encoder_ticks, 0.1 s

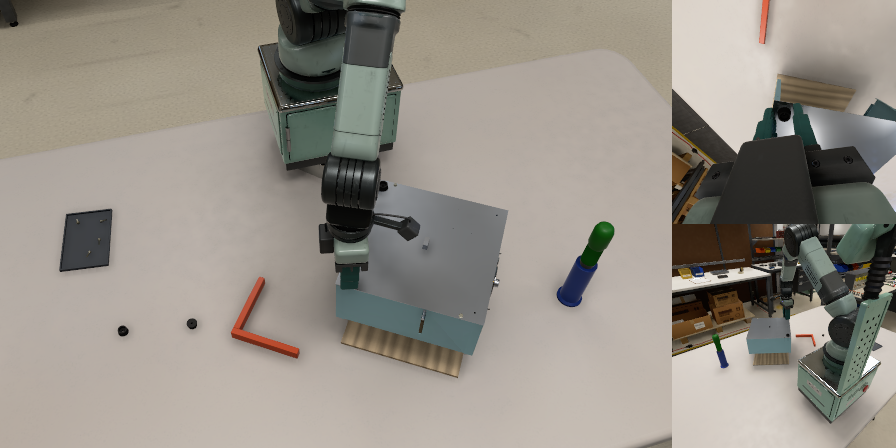R joints -9 39 -24 102 22 43 76, 485 -102 210, 0 0 -100, -98 21 0, 27. Camera 1046 -285 1085, -60 17 -78, 27 96 0
1942,2489,1772,3211,2294,2543,2910,27

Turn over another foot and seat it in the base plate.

1941,2485,1770,3210,2292,2547,2911,33
